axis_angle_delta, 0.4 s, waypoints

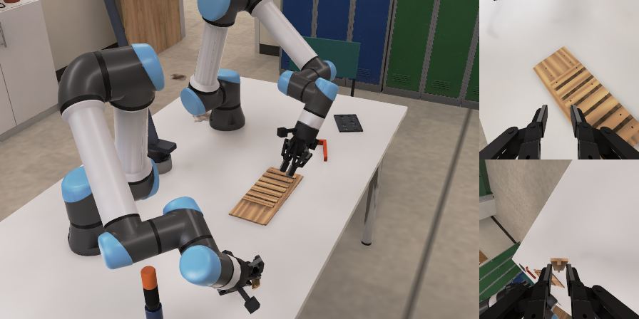R 597 -458 104, 6 70 -71, -62 -53 -58, 22. L 497 26 120, -24 -47 -85, -80 60 -11, 36. Camera 1014 -1300 1013, -40 76 -52, 89 45 -2

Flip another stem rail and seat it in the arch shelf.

right position: -0.8 9.1 1.9; rotation: -0.04 -0.81 0.59 25.9; gripper: 1.7
left position: 3.6 4.3 2.3; rotation: -0.60 0.33 0.73 31.6
